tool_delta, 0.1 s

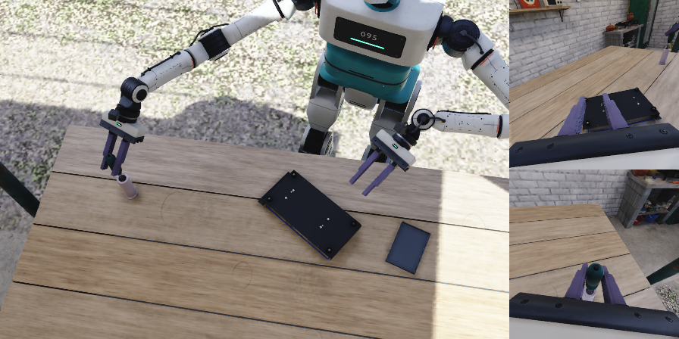R -493 1446 748, -39 68 -62, -85 0 53, 31. L 251 1446 675, -68 42 -59, -66 0 75, 40. Base. Camera 1661, -3 89 45, 100 4 0

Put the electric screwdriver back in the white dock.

R482500515500500500490 L500500500 B500500500
